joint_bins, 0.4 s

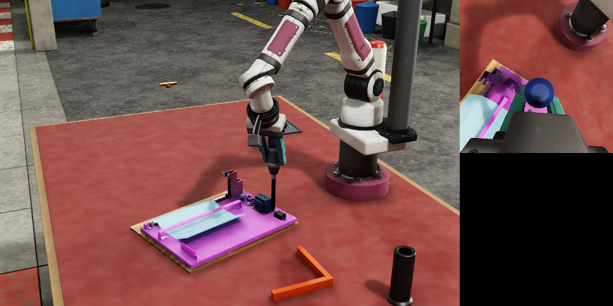R joints -24 27 106 -37 88 138, 277 74 919, -32 -34 -88, -72 70 0, 30. Camera 795 1218 1456, -31 -87 -38, -94 34 -2

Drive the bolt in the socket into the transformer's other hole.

128 127 128 128 129 128 0
